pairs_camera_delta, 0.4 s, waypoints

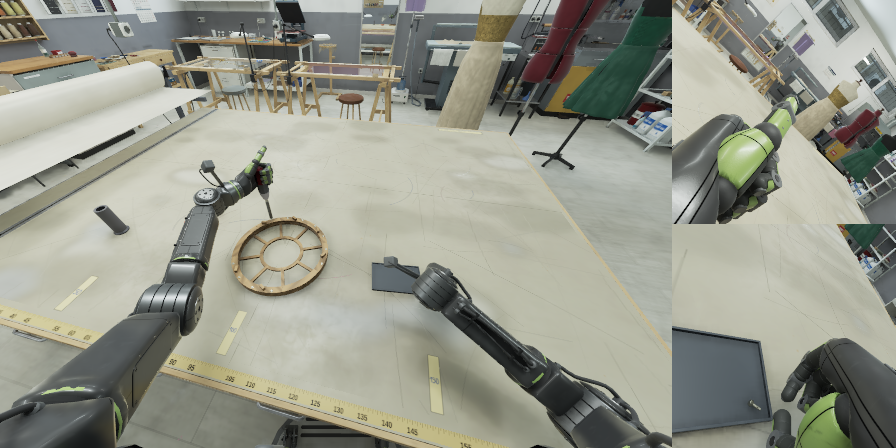R 250 184 633, 4 67 74, 63 -60 50, 1, tips 18 35 106, 18 59 108, 7 43 74, -10 40 66, -21 39 60. L -175 -168 702, 98 -13 18, 22 72 -65, 0, tips 65 -95 79, 23 -33 63, 5 -30 62, -11 -29 63, -29 -44 75. Base. Head 0 45. Camera 1365, 0 -70 -71

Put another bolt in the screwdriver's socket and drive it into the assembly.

R: position x=+0 y=+0 z=+0 grip=+1 thumb thumb_x=+0 thumb_y=+0 thumb_z=+0 index index_x=+0 index_y=+0 index_z=+0 middle middle_x=+0 middle_y=+0 middle_z=+0 ring ring_x=+0 ring_y=+0 ring_z=+0 little little_x=+0 little_y=+0 little_z=+0 | L: position x=+0 y=+3 z=+2 rotation rx=+0.0 ry=-0.3 rz=+0.3 thumb thumb_x=-1 thumb_y=-1 thumb_z=+0 index index_x=+0 index_y=-3 index_z=-3 middle middle_x=+0 middle_y=-5 middle_z=-5 ring ring_x=-1 ring_y=-3 ring_z=-5 little little_x=+0 little_y=-1 little_z=-1 | base forward=+0 left=+0 turn_left=+0.0
